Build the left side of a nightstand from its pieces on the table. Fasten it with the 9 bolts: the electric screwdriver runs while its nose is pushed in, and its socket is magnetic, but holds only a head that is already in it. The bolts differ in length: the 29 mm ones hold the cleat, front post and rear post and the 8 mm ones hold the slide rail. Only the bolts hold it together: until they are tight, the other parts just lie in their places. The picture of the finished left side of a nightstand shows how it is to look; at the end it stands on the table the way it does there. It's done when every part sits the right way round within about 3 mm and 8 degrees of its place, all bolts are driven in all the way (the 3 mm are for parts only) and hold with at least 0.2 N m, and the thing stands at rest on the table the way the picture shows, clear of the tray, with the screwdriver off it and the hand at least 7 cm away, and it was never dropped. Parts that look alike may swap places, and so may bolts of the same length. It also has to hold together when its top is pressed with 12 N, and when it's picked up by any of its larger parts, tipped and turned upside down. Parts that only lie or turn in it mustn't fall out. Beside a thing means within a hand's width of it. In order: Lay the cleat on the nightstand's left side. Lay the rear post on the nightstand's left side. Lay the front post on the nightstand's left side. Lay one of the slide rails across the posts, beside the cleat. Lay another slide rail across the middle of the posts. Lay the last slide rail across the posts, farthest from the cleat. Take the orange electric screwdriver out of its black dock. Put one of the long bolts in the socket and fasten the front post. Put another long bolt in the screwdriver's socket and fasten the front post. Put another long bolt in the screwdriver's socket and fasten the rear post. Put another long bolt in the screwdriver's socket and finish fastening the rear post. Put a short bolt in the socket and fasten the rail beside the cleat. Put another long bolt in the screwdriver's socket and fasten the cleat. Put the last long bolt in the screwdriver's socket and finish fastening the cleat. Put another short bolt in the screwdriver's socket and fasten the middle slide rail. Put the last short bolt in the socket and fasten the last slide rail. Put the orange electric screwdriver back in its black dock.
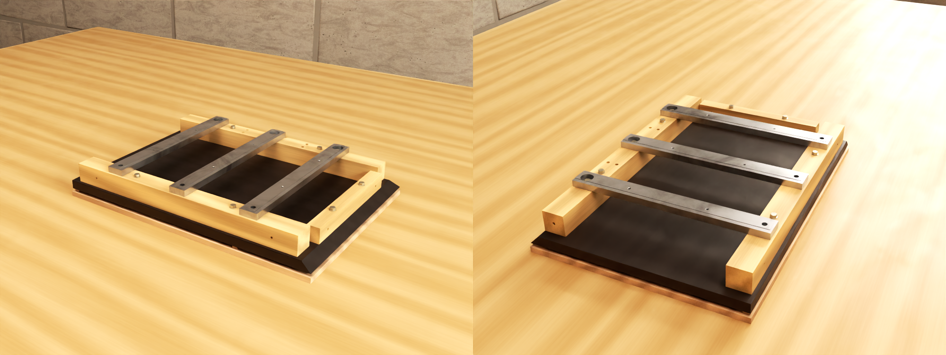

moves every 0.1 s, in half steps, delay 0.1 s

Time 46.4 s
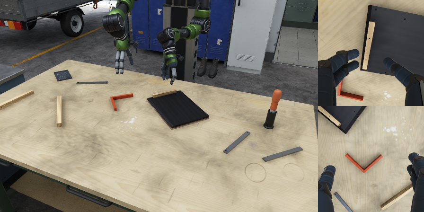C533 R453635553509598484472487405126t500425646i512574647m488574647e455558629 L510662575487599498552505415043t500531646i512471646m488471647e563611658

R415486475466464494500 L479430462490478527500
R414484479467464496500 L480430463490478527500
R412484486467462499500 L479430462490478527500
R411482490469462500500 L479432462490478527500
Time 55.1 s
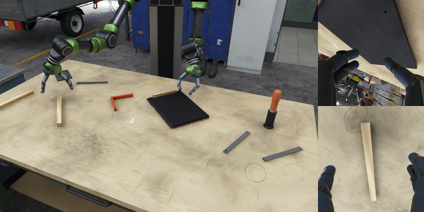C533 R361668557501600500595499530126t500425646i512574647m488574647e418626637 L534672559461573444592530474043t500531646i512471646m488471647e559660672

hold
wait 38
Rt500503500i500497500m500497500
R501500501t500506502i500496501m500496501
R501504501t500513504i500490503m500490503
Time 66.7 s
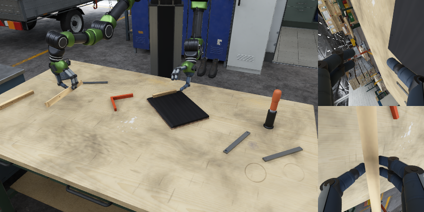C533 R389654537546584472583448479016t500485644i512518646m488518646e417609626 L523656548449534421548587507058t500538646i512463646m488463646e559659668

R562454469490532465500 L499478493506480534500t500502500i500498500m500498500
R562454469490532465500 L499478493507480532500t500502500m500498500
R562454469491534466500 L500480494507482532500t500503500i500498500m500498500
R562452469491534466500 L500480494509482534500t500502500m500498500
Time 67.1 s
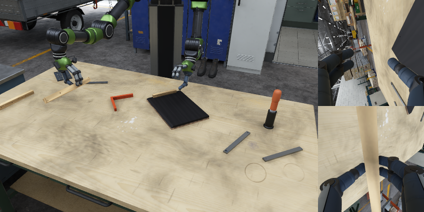C533 R399647531554573459567433468016t500485644i512518646m488518646e418609626 L522652547453528416530594514061t500540646i512461646m488461646e559659667

R562452471491534466500 L500482494509482534500t500502500i500497500m500498500
R562454471490534468500 L500482494510482532500m500498500
R562454471490534468500 L501484496510482532500t500502500m500498500
R562454471490534468500 L501484496513482532500m500498500
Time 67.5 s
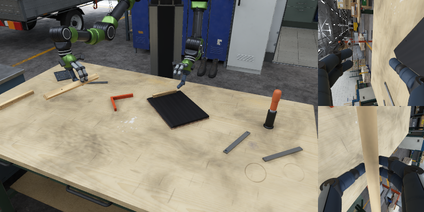C533 R409640525557561445547421461016t500485644i512518646m488518646e420612626 L522650546457524413511597521066t500542646i512459646m488459646e559658666

R564454470490532465500 L501486499513482532500t500502500i500498500m500498500
R564454470490532465500 L501486499513482532500m500498500
R564456470490532465500 L501488499513482532500t500502500i500498500m500498500
R564454470491534466500 L501488499514482531500
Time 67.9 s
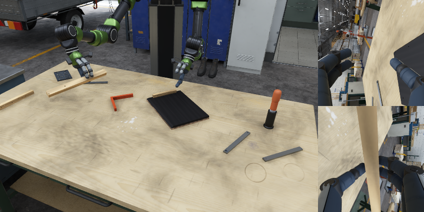C533 R418633520555547432523412458016t500485644i512518646m488518646e424616627 L522648545462523410491595528069t500544646i512457646m488457646e559658665

R564454470491534466500 L501488499514482531500i500498500
R564452470490534468500 L501488501516484532500m500499500
R564454470490532468500 L501490501517484531500
R565458471491532466500 L501492504517484531500
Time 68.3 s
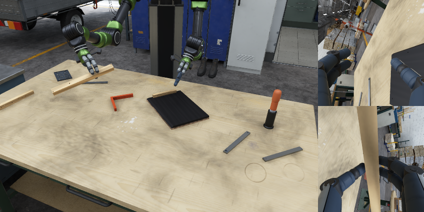C533 R428625514549534420499408460016t500485644i512518646m488518646e429621628 L522646544467524409471590534072t500545646i512456646m488456646e559658664

R564462476494530466500 L501492504519484530500
R562472486504526467500 L501494504519484530500
R558482498511522469500 L499494504519486530500
R557496514521514470500 L497494506520486531500
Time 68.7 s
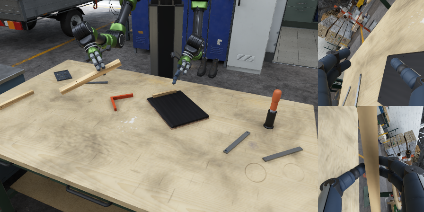C533 R438620510540526412476410463016t500485644i512518646m488518646e434624629 L522645545471528409454580539072t500545646i512456646m488456646e559657663

R554506525528510469500 L497494508521486530500
R554512531534506469500 L497496508521486530500
R551516534535504467500 L496496510521486530500
R551518534537504469500 L496498510523486528500
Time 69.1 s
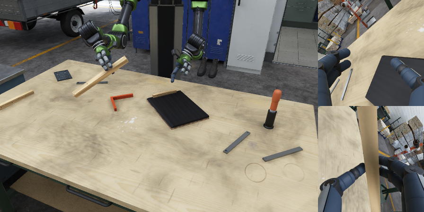C533 R446621513539532414459422452016t500485644i512518646m488518646e436625629 L522645545473534410439566544072t500545646i512456646m488456646e559657662

R550518535537504469500 L494498511523488528500
R551518534537504469500i500482492 L493498513524488527500
R551518534537502469500 L494498514524488527500
R551518534537502469500 L493496516526488528500
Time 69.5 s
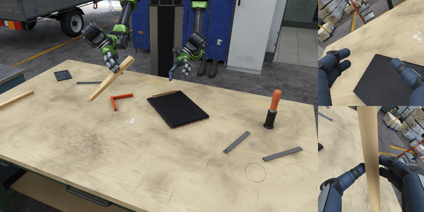C533 R454624518544542420446442439016t500485645i512518646m488518646e438626629 L521645547473541413426549546072t500545646i512456646m488456646e560657661

R548520534537504469500i500482493 L493496516526490528500
R548520534537504469500 L492496517527490527500
R548520534537504469500 L490498518527490527500
R548520534537504469500 L489498520528490525500
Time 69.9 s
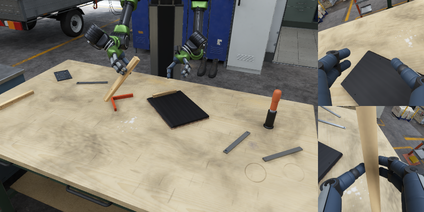C533 R462628524550549429436466431016t500485645i512518646m488518646e439627630 L519645549472550418417531547072t500545646i512456646m488456646e560656660

R548520534538504467500 L489498523528492525500
R548520534538504467500 L489496523528492525500
R548520534537504469500 L487496524528494525500
R548520534537504469500 L486494526530494524500
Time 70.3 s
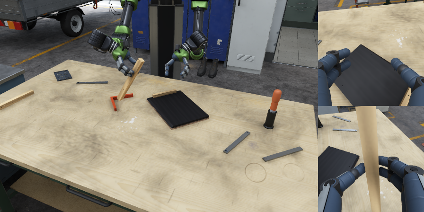C533 R470632529558554438430492429016t500485645i512518646m488518646e441629631 L517645553468558425412511546072t500545646i512456646m488456646e560656660

R548520534537504469500 L485492527530494524500
R548520534537504469500t500519492 L486492528531494523500
R551522534537504469500 L486490528531496523500
R550522535538504467500 L487490530531496523500
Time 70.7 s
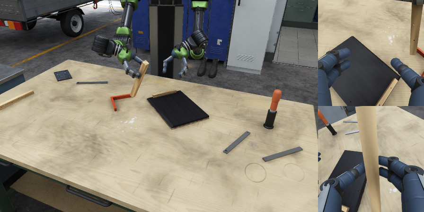C533 R478635534565555448430519431016t500485645i512518646m488518646e443632634 L515644557463565434410492543072t500545646i512456646m488456646e560655658

R550520535537504466500 L486490531533496521500
R548522534537504466500 L486488534533498521500
R548522534537504469500 L485488535531498520500
R547522532537504469500 L485486535531500520500
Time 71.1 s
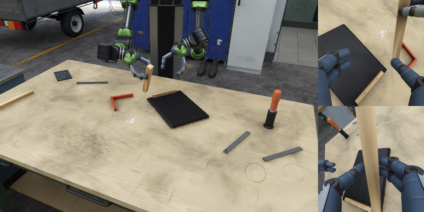C533 R486639539574552458434545440016t500485645i512518646m488518646e445636637 L512643562456571446411474538072t500545646i512456646m488456646e560655657

R547522532537504469500 L486486534530500518500
R547520530534504469500 L489488528527500515500
R543518528531504472500m500481492 L492492523520500511500
R533514524524502479500 L494494514513500507500
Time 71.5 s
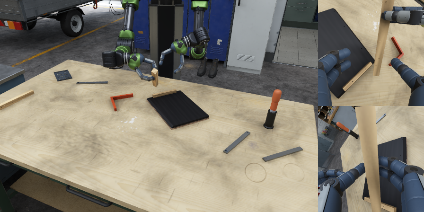C533 R493642544582547466442566452016t500485645i512518646m488518646e448640641 L510641567449574457414460533072t500545646i512456646m488456646e561655657

R524510518517502486500
hold
R507500507506500494500
R501498504503500497500
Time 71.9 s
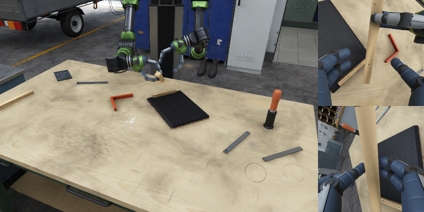C533 R497644547585543469447575459016t500485645i512518646m488518646e449641643 L509640568447575460415457531072t500545646i512456646m488456646e561655657

hold
hold
R500498503
hold
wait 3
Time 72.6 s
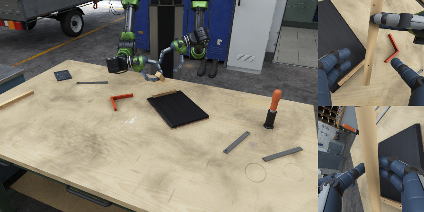C533 R497644547585543469448575460016t500485645i512518646m488518646e449641643 L509640568447575460415457531072t500545646i512456646m488456646e561655656

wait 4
L500500503i500501500m500501500
L497504500t500495499i500504500m500504500
L493510499499500499500t500489499i500509500m500509500
L486518492499502496500t500481497i500515499m500515499
L480526489t500481497i500516498m500516498
L477532483497502494500t500479495i500519497m500519497
